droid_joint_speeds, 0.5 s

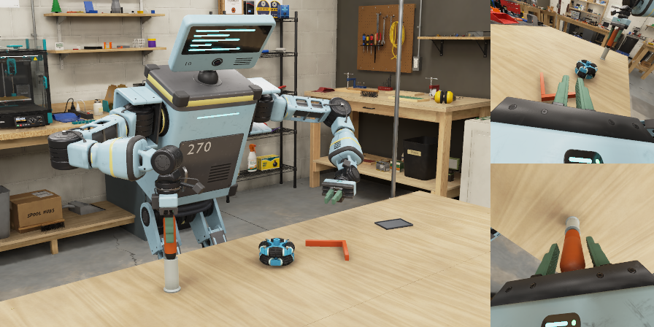R joints 97 67 -78 108 -97 89 -19, 457 -371 161, -1 0 -100, 86 -50 0, 52. L joints 94 78 -115 110 -151 -35 30, 430 262 137, 46 -87 -17, -88 -47 0, 14. Torso joints 441. Base. Camera 1824 -1125 707, -78 58 -22, 60 80 -1

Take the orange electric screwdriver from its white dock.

[0.00, 0.00, 0.00, -0.01, 0.00, 0.00, 0.00, 0.97, 0.00, 0.00, 0.00, 0.00, 0.00, 0.00, 0.00, 0.87, 0.000, 0.000, 0.000, 0.000]
